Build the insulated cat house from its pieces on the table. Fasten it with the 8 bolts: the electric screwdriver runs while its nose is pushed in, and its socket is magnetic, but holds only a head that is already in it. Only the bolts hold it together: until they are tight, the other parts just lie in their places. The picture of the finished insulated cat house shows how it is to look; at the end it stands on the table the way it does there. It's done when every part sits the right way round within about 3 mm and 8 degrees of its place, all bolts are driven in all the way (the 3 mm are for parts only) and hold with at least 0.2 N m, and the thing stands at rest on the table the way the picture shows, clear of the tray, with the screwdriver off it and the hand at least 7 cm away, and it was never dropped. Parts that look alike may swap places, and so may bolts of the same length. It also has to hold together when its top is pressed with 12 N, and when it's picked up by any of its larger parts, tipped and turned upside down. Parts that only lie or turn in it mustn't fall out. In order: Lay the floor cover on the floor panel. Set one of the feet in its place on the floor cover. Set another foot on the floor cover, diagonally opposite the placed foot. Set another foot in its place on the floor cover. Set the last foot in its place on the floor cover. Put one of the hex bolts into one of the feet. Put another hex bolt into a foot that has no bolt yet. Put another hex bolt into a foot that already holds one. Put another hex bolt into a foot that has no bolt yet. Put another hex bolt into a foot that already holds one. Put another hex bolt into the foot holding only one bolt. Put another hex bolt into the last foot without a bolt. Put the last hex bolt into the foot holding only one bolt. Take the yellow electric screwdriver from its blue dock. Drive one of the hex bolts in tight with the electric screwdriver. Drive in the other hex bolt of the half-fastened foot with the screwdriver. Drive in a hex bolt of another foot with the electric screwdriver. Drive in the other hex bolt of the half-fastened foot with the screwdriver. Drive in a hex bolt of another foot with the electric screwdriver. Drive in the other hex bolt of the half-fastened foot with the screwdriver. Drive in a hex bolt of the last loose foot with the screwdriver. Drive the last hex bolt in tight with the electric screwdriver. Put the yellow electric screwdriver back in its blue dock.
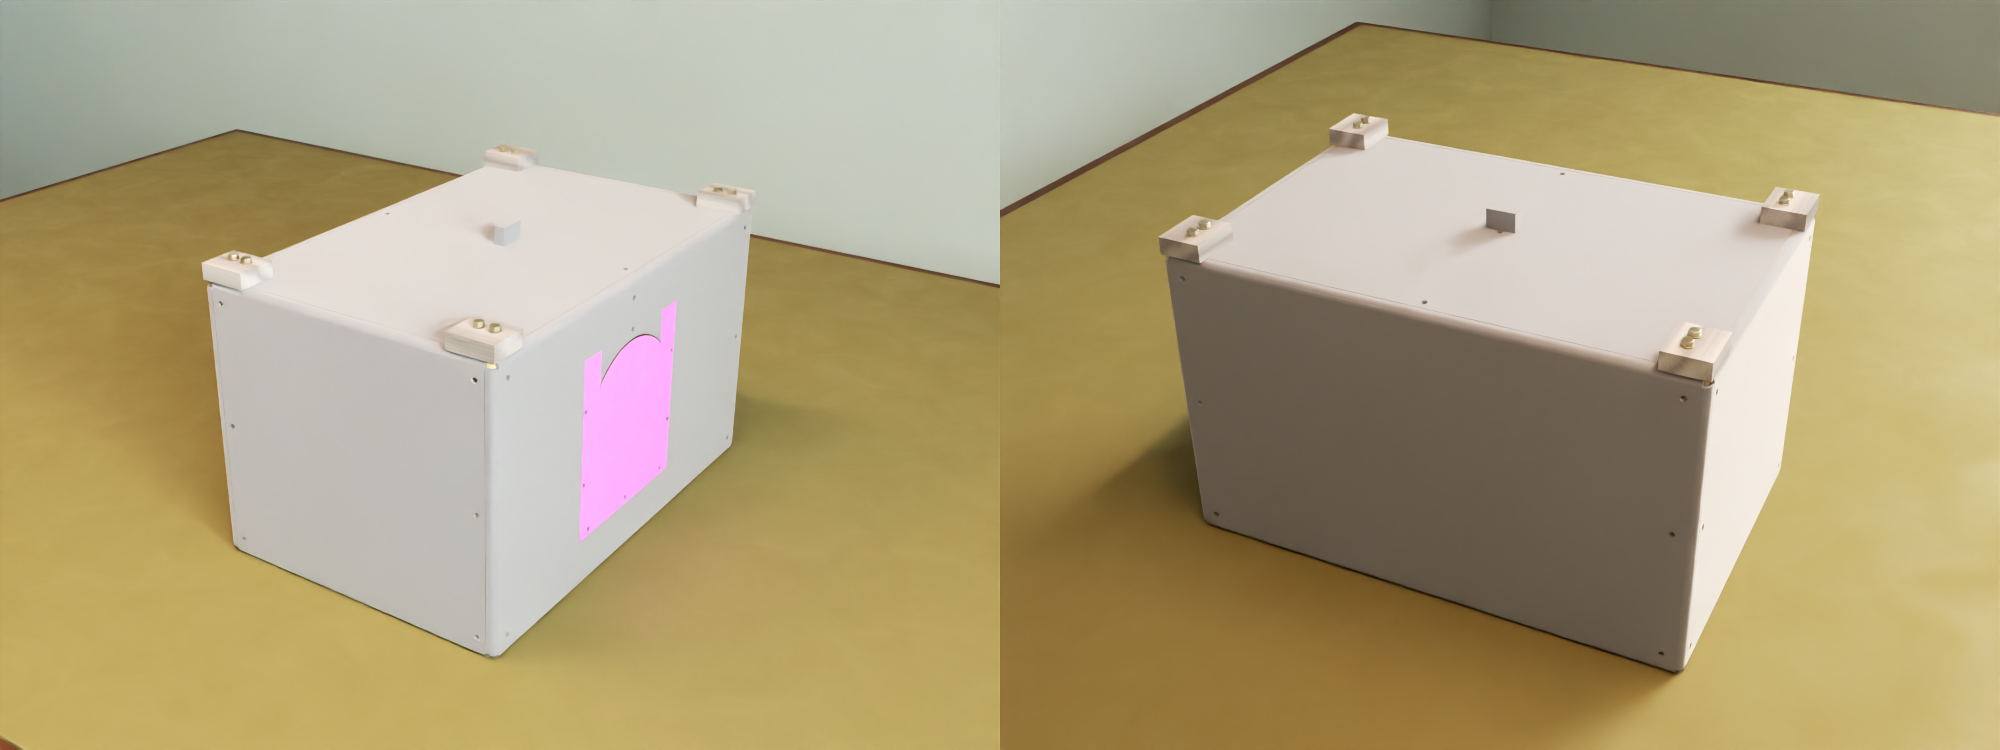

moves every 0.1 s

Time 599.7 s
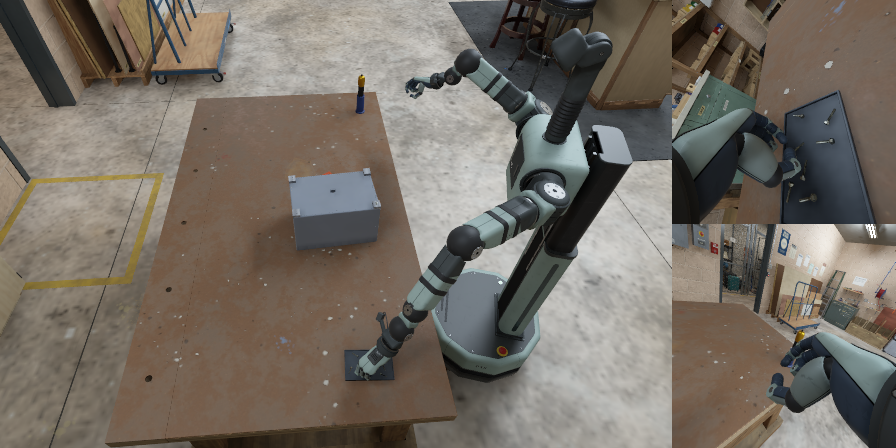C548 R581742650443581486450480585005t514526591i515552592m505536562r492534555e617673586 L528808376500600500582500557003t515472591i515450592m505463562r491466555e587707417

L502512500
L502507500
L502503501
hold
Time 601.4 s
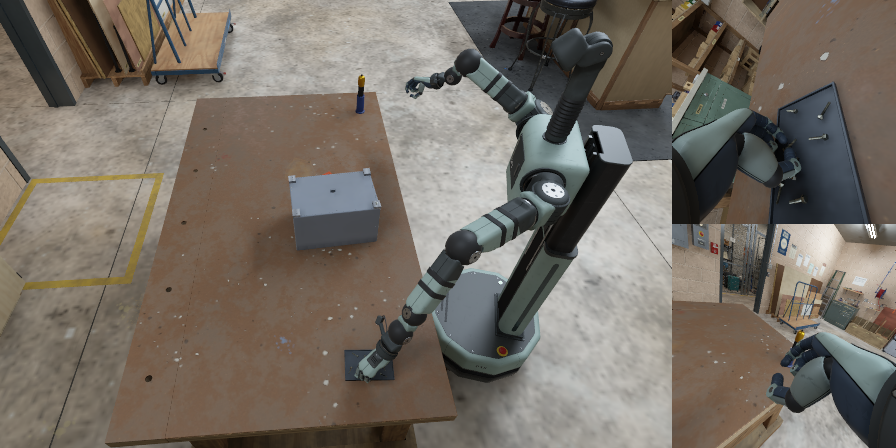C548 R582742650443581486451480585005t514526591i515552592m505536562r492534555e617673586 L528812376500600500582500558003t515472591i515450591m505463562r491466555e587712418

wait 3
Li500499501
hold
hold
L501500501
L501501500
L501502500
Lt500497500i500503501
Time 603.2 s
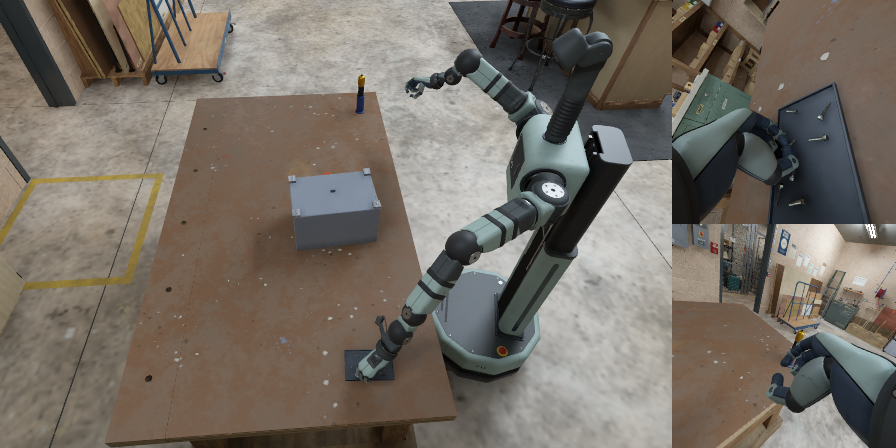C548 R582742650443581486451480585005t514526591i515552592m505536562r492534555e617673586 L527812376500600499582500558000t515467590i516456591m505463561r491466555e587712418

Lt500497498i500503499
Lt501497499m500500497r500500498
L502500501t501498500i500501500r500500498
L502498501t501500501i500500501
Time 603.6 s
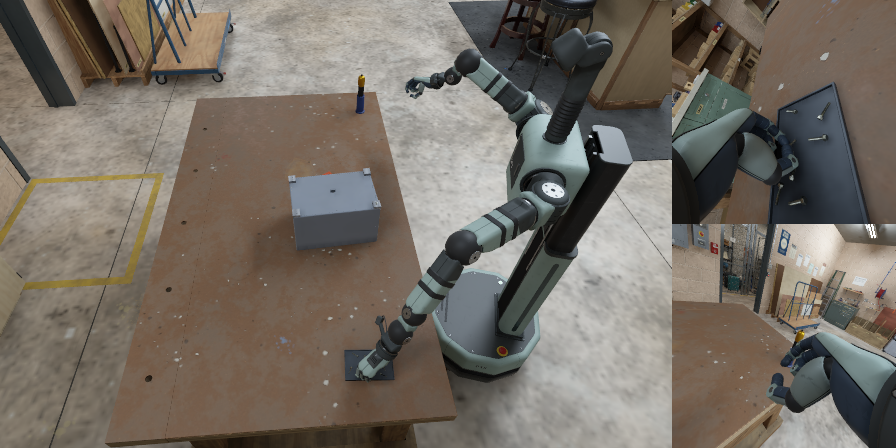C548 R582742650443581486451480585005t514526591i515552592m505536562r492534555e617673586 L528812376500600500582500558000t515467590i516456591m506463557r491466551e587712418

L502495501
L502491500m500500501
L501488500i500501499r500500501
L501487500t499499499
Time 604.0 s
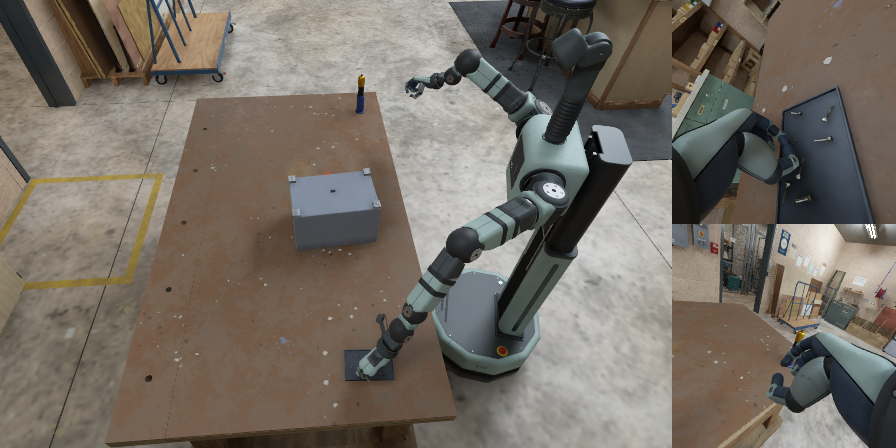C548 R581742650443581486450480585005t514526591i515552592m505536562r492534555e617673586 L528809376500600500582500558000t515467590i516456591m506463558r491466551e587709417

L501488501
L501493501
Lt500499500
hold
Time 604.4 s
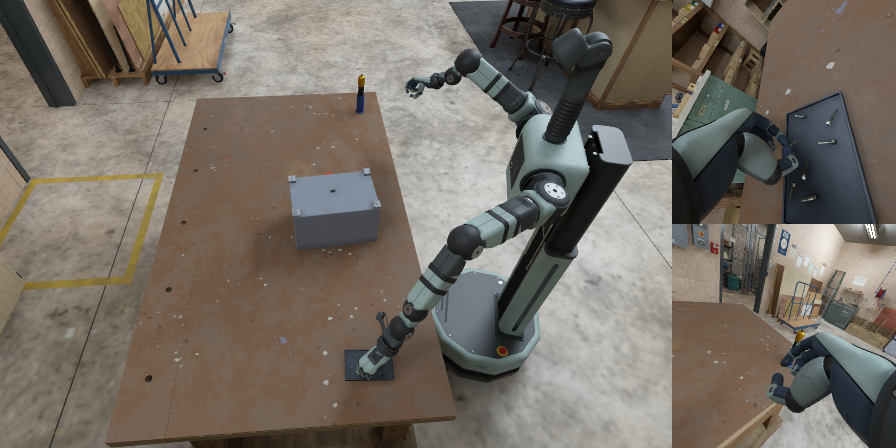C548 R582742650443581486451480585005t514526591i515552592m505536562r492534555e617673586 L528807376500600500582500558000t514467590i516455591m506463558r491466552e587706417

Lm500500501
hold
hold
hold
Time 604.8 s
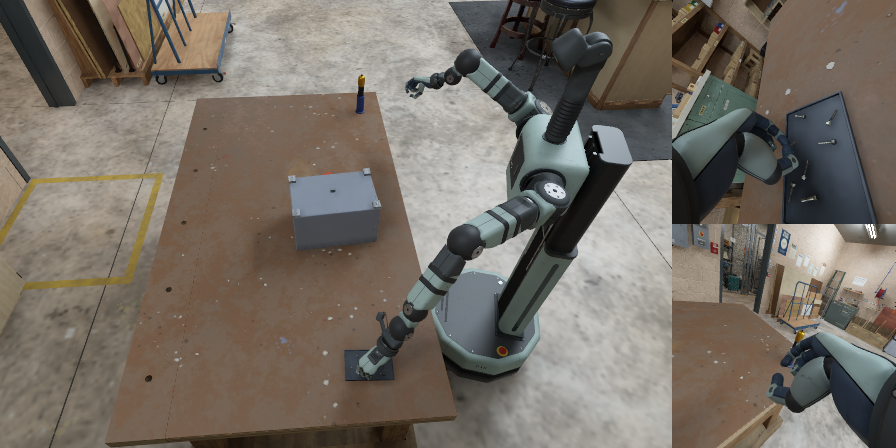C548 R582742650443581486451480585005t514526591i515552592m505536562r492534555e617673586 L528807376500600500582500558000t515467590i516455591m506463559r491466552e587706417

hold
hold
hold
hold
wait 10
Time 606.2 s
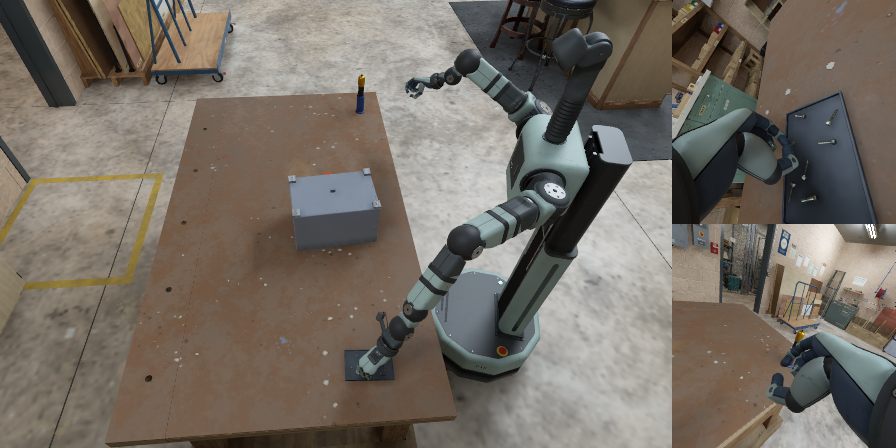C548 R582742650443581486451480585005t514526591i515552592m505536562r492534555e617673586 L528807376500600500582500558000t515467590i516455591m506463559r491466552e587706417

hold
Lt501499499i500501500
hold
hold
hold
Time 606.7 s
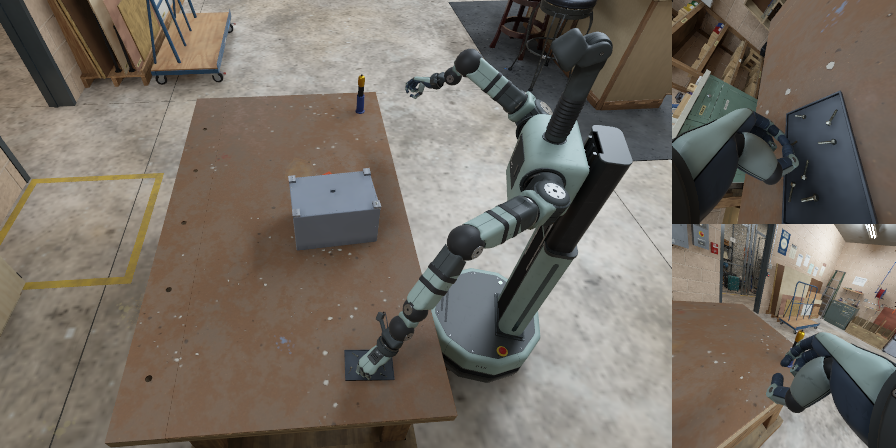C548 R582742650443581486451480585005t514526591i515552592m505536562r492534555e617673586 L528807376500600500582500558000t515467590i516455591m506463559r491466552e587706417

Lt500499500
hold
hold
hold
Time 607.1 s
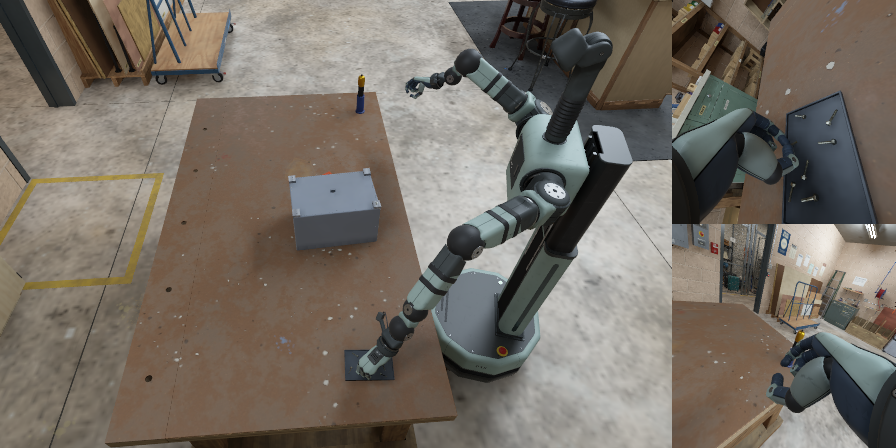C548 R582742650443581486451480585005t514526591i515552592m505536562r492534555e617673586 L528807376500600500582500558000t515467590i516455592m506463559r491466552e587706417

Li500502499
hold
hold
hold
